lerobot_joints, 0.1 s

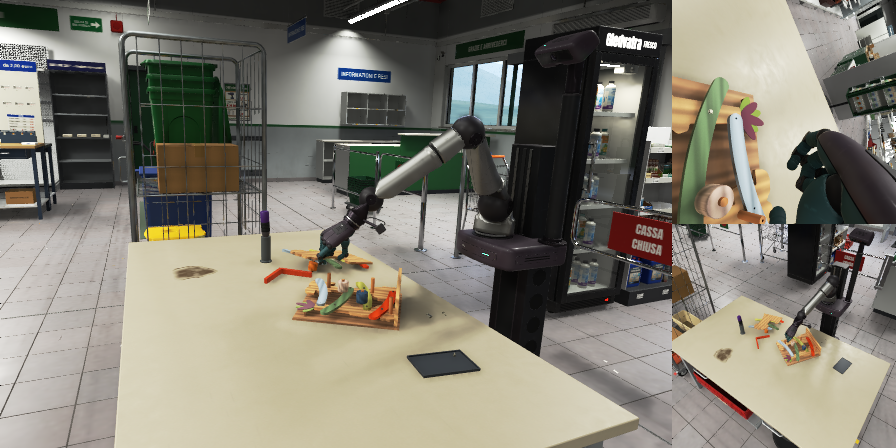R joints -24 44 -35 92 40 15 -50, 655 -45 131, 0 -38 -92, 98 19 -8, 27, tips 16 18 108, 16 76 110, 6 44 73, -10 41 65, -21 39 58. Torso joints 643. Base. Camera 1198 1263 573, -38 -90 -22, -92 38 3
{"j1.pos": -24.1, "j2.pos": 44.5, "j3.pos": -34.9, "j4.pos": 92.0, "j5.pos": 39.7, "j6.pos": 15.0, "j7.pos": -49.6, "grip.pos": 28, "thumb_x.pos": 15.6, "thumb_y.pos": 18.1, "thumb_z.pos": 108.4, "index_x.pos": 15.7, "index_y.pos": 76.3, "index_z.pos": 110.1, "middle_x.pos": 6.1, "middle_y.pos": 43.8, "middle_z.pos": 72.6, "ring_x.pos": -9.7, "ring_y.pos": 40.7, "ring_z.pos": 64.5, "little_x.pos": -21.3, "little_y.pos": 39.4, "little_z.pos": 58.3, "t1.pos": 642.7, "forward.pos": 0.0, "left.pos": 0.0, "turn_left.pos": 0.0}

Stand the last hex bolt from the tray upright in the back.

{"j1.pos": -24.9, "j2.pos": 44.8, "j3.pos": -32.7, "j4.pos": 86.2, "j5.pos": 36.3, "j6.pos": 25.1, "j7.pos": -51.8, "grip.pos": 17, "thumb_x.pos": 16.4, "thumb_y.pos": 22.2, "thumb_z.pos": 105.8, "index_x.pos": 16.9, "index_y.pos": 71.4, "index_z.pos": 106.8, "middle_x.pos": 6.1, "middle_y.pos": 43.7, "middle_z.pos": 71.1, "ring_x.pos": -9.8, "ring_y.pos": 40.7, "ring_z.pos": 63.3, "little_x.pos": -20.7, "little_y.pos": 39.9, "little_z.pos": 57.0, "t1.pos": 642.5, "forward.pos": 0.0, "left.pos": 0.0, "turn_left.pos": 0.0}
